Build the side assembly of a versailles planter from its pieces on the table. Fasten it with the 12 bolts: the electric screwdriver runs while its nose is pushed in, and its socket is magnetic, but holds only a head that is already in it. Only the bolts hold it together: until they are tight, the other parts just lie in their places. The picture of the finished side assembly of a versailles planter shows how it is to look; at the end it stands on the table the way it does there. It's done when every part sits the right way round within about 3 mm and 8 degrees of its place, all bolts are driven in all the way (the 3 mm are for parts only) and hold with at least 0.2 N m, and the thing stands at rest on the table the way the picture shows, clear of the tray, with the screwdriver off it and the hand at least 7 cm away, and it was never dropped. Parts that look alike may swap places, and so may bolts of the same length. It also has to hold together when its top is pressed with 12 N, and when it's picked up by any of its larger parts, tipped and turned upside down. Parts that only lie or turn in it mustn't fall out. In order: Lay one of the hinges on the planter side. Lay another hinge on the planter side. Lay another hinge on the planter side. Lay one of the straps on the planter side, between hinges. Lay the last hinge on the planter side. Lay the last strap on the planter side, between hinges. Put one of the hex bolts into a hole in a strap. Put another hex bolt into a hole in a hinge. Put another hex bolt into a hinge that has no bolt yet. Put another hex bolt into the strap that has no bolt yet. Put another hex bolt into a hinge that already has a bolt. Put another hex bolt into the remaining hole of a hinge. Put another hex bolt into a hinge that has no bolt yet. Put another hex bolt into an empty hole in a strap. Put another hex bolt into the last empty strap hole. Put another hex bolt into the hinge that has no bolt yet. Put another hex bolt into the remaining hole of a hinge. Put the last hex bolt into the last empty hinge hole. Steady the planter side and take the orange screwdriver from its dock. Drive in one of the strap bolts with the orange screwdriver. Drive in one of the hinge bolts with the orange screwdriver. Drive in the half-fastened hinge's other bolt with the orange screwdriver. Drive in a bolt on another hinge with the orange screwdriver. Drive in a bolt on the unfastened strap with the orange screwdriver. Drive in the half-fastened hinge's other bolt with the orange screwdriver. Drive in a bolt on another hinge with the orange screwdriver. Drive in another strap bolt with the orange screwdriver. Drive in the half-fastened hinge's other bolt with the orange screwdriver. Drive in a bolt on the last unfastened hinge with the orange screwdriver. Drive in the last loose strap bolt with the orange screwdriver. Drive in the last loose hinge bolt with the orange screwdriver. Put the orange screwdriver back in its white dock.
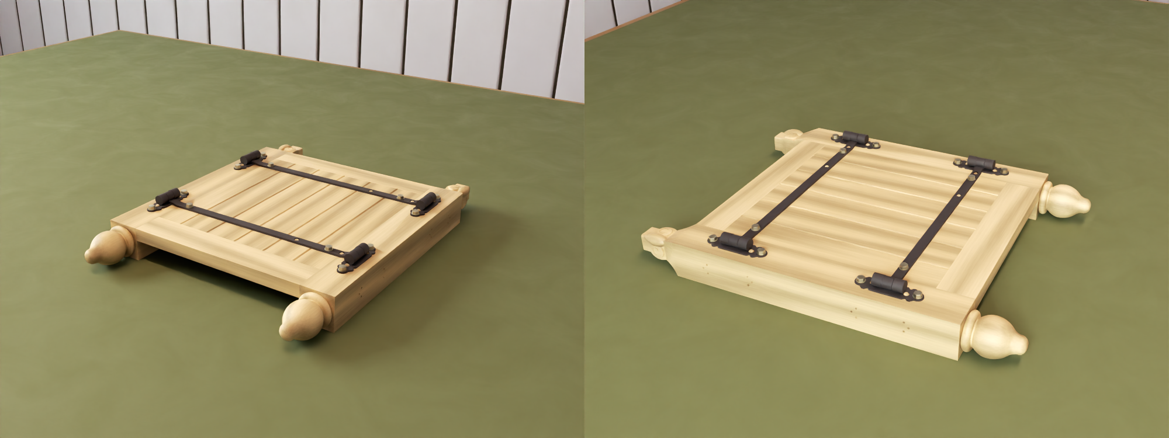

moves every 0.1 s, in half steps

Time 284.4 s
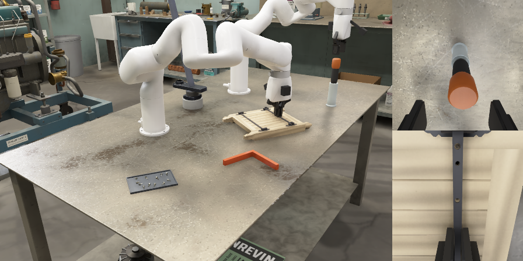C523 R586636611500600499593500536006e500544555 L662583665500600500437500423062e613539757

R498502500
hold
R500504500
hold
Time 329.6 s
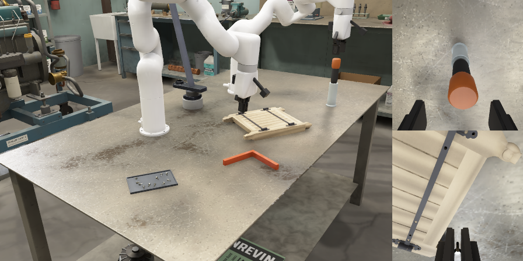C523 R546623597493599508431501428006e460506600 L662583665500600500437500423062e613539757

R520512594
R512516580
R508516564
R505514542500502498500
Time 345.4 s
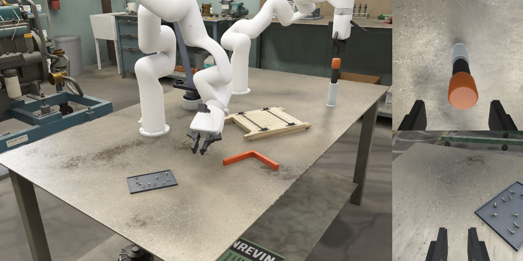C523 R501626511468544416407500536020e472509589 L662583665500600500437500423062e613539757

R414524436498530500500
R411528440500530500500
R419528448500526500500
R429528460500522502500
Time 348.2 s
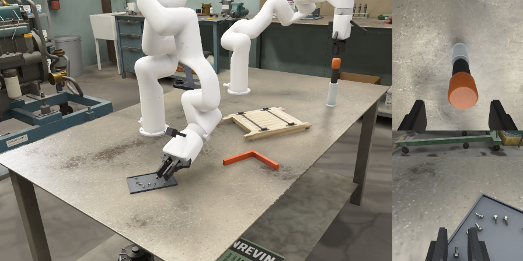C523 R474638494444543429422500562020e479516572 L662583665500600500437500423062e613539757

hold
hold
hold
hold
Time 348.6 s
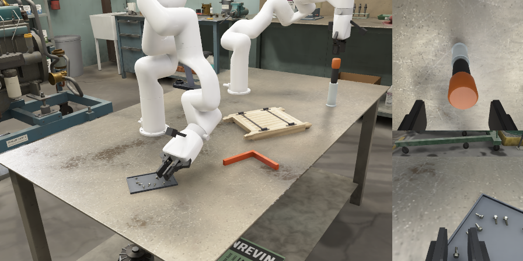C523 R474638494444543429422500562020e479516572 L662583665500600500437500423062e613539757

hold
hold
hold
hold
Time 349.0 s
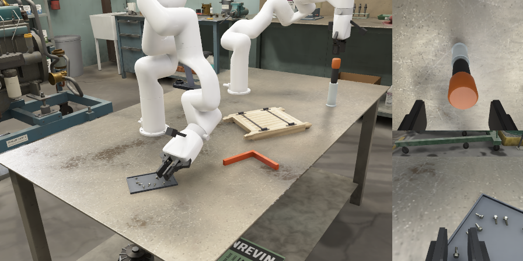C523 R474638494444543429422500562020e479516572 L662583665500600500437500423062e613539757

hold
hold
hold
hold
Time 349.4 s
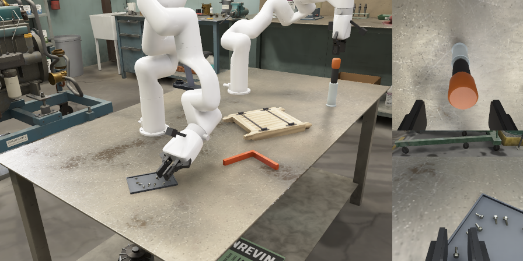C523 R474638494444543429422500562020e479516572 L662583665500600500437500423062e613539757

hold
hold
hold
hold
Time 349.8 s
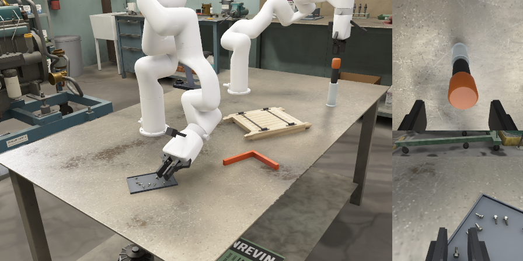C523 R474638494444543429422500562020e479516572 L662583665500600500437500423062e613539757

hold
hold
hold
hold
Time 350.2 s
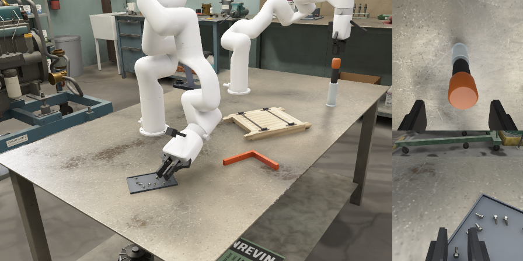C523 R474638494444543429422500562020e479516572 L662583665500600500437500423062e613539757

R498500500500500500491
R498508500
R498514498500498500500
R500518500
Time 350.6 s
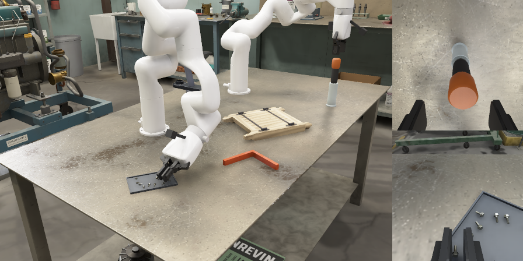C523 R473640494444543429421500562011e480517571 L662583665500600500437500423062e613539757

R500514498
R502514500
R502508498
R500506500
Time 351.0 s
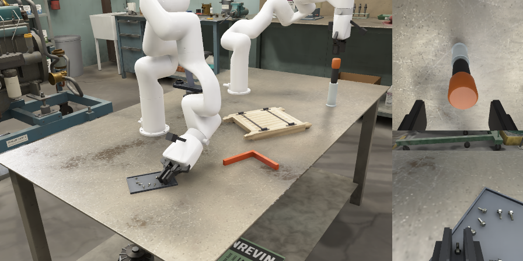C523 R474642493444543429421500562011e481519569 L662583665500600500437500423062e613539757

hold
hold
R498506502502500500495
R498506502502500500495
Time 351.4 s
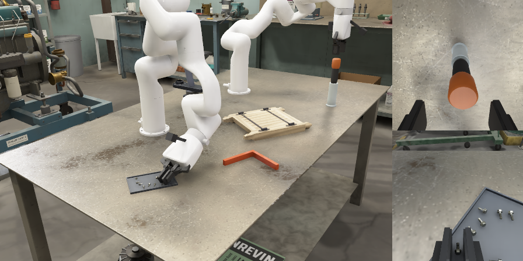C523 R474642493444543429421500562011e481519569 L662583665500600500437500423062e613539757

R498506502502500500495
R498506502500500500491
R498502504
R498502504502500500500
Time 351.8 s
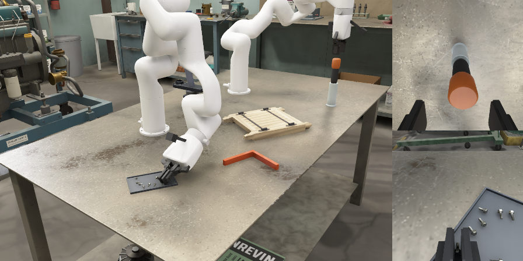C523 R474642493444543429421500562006e482519569 L662583665500600500437500423062e613539757

R498506502
hold
hold
hold
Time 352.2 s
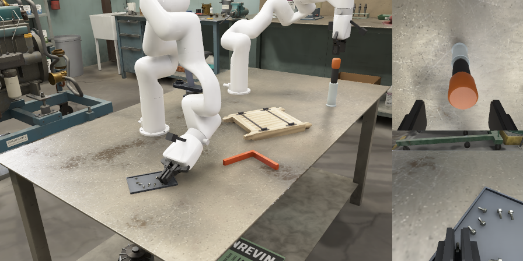C523 R474642494444543429421500562006e481519569 L662583665500600500437500423062e613539757

hold
hold
hold
hold
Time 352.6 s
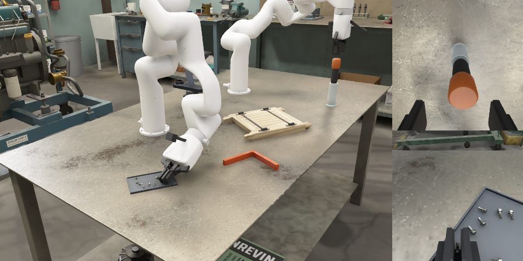C523 R474642494444543429421500562006e481519569 L662583665500600500437500423062e613539757

hold
hold
hold
hold
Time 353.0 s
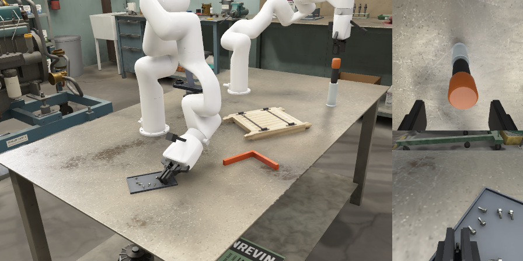C523 R474642494444543429421500562006e481519569 L662583665500600500437500423062e613539757

hold
hold
hold
hold
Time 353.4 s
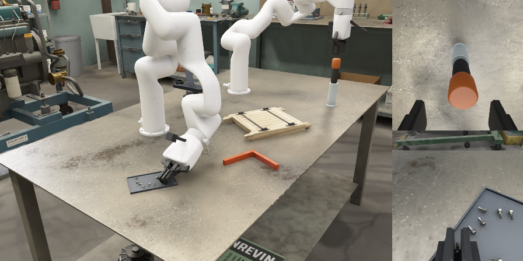C523 R474642494444543429421500562006e481519569 L662583665500600500437500423062e613539757

hold
hold
hold
hold
